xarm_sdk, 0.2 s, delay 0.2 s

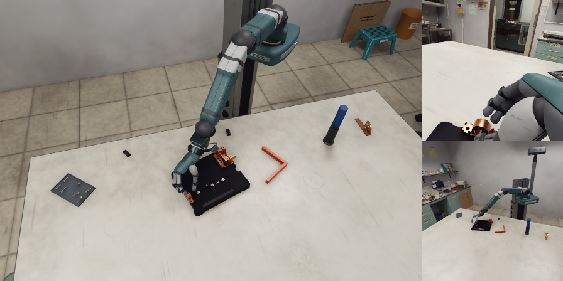R 155 -807 58, 47 -40 -79, -52 -85 11, 25, tips 15 27 124, 24 67 125, 7 67 125. Base. Camera 554 -1254 1047, -36 54 -76, 83 56 0
arm.set_servo_cartesian([155.0, -806.5, 58.3, 172.0, -37.2, -26.9])
arm.set_gripper_position(222)
arm.move_thumb(15.0, 26.8, 124.5)
arm.move_index(23.7, 66.6, 125.1)
arm.move_middle(6.5, 67.2, 125.1)
base.move(0.0, 0.0, 0.0)

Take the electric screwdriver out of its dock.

arm.set_servo_cartesian([144.7, -775.2, 76.3, 172.1, -37.2, -27.4])
arm.set_gripper_position(224)
arm.move_thumb(14.7, 26.4, 123.7)
arm.move_index(23.6, 66.4, 125.0)
arm.move_middle(6.5, 67.1, 125.1)
